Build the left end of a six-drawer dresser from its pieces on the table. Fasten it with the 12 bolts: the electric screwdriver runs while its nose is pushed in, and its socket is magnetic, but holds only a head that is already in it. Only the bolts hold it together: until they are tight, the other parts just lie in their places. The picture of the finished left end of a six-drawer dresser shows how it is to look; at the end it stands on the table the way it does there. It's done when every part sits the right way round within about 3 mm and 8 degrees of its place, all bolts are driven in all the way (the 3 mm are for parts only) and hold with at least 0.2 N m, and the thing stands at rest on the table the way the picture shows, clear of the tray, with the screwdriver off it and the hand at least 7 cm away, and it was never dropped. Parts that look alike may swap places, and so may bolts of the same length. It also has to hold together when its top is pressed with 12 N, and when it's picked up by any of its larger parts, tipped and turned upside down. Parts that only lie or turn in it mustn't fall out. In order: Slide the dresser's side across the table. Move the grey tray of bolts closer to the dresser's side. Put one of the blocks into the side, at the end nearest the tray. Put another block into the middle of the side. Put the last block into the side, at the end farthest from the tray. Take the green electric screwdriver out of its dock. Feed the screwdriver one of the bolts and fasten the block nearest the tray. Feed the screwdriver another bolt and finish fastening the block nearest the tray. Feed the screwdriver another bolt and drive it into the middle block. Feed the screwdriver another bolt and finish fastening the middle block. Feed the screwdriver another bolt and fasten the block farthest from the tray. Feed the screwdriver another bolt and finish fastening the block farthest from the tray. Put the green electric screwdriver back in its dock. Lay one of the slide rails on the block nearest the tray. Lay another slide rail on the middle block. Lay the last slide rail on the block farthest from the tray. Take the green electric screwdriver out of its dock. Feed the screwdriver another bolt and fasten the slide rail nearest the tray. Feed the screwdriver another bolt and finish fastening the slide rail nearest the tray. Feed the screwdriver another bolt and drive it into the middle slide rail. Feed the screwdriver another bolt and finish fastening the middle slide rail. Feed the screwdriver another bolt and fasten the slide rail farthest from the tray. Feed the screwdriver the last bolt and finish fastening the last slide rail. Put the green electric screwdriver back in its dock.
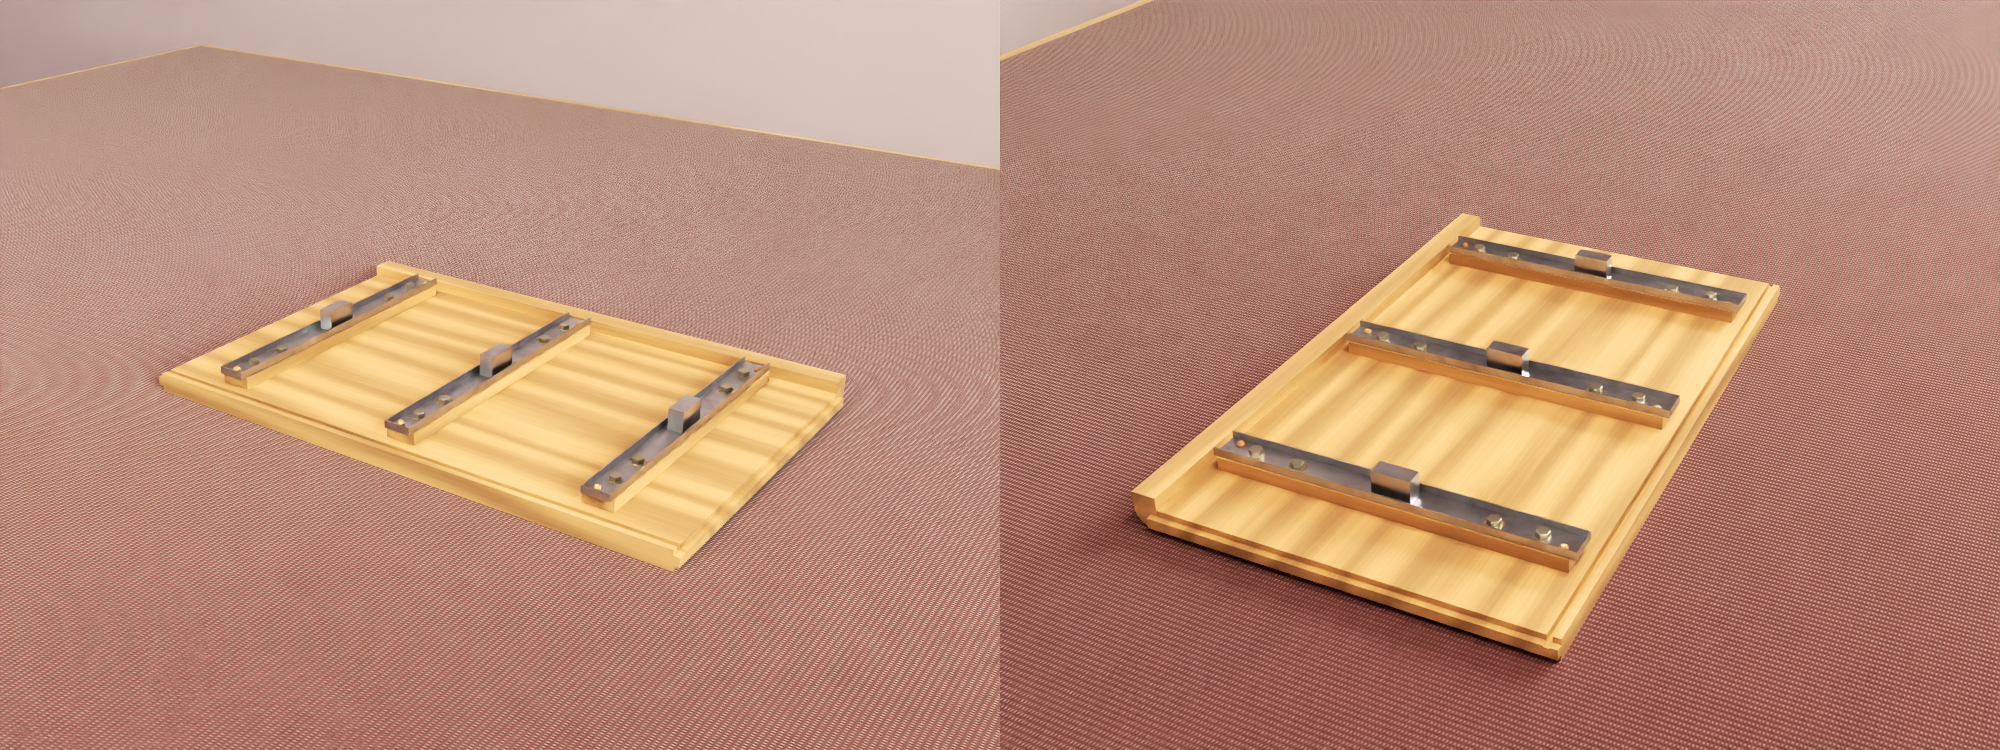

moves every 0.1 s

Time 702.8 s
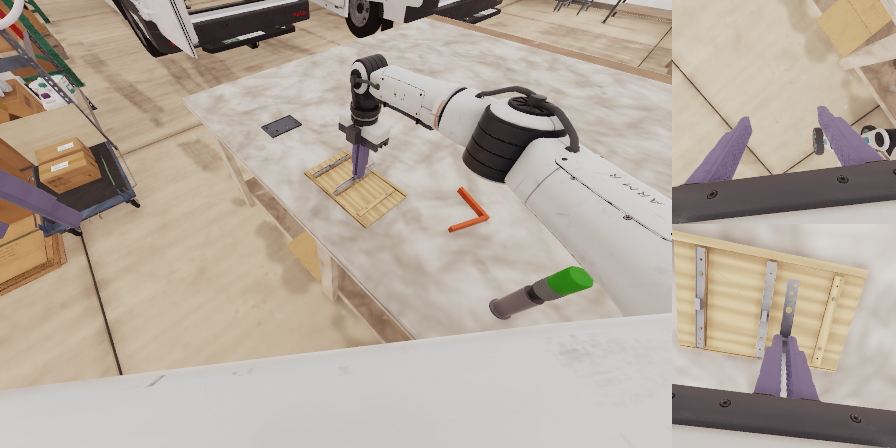C555 R516622373501600501568500426006e556547308 L387574296498599514598499518090e363537226

R516501499500502500500 L509499511500503500500 B500500528
R530501497500505501500 L516500520500505500500 B500500511
R536501496500507501500 L520500524499506500500
R530500495499506501500 L517500521499505500500
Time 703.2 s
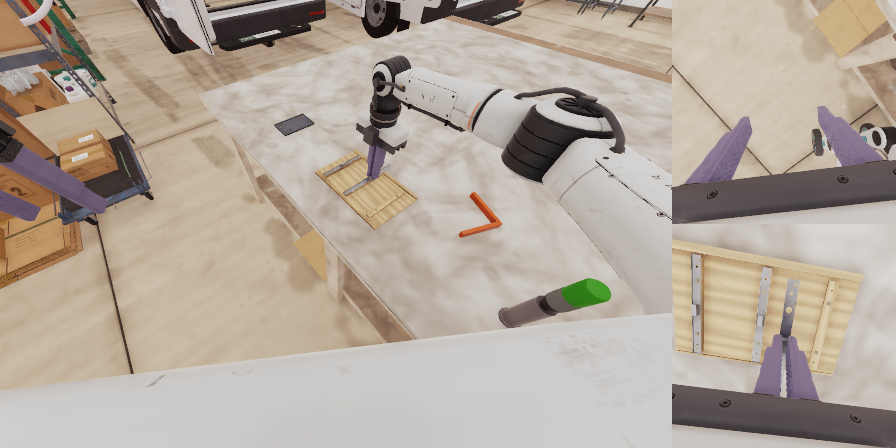C555 R528622372501600501562501422006e567547308 L394574304500599514599499511090e364539233

R517500496499503500500 L509500512500503501500
R507499498 L504500505
L501500501501501500500
hold
